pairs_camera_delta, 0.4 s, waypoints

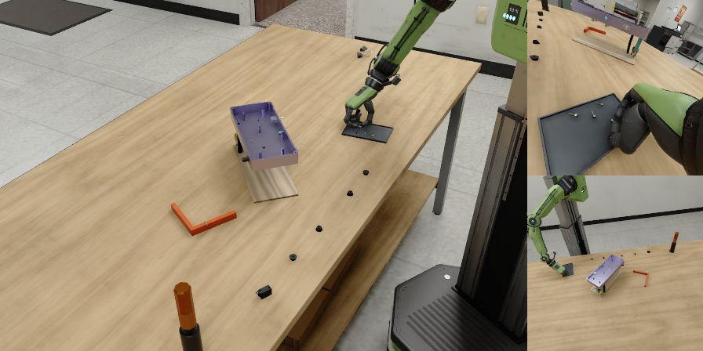R 317 -156 1814, 9 93 35, -98 15 -15, 3, tips 18 34 106, 18 61 108, 7 43 74, -10 40 66. Base. Camera 937, -4 -81 -58

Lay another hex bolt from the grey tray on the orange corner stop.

position x=+0 y=+1 z=+1 rotation rx=+0.2 ry=+0.7 rz=-0.1 grip=-3 thumb thumb_x=+0 thumb_y=+4 thumb_z=+0 index index_x=+1 index_y=-7 index_z=+0 middle middle_x=+0 middle_y=+0 middle_z=+0 ring ring_x=+0 ring_y=-1 ring_z=+0 | base forward=+0 left=+0 turn_left=+0.0
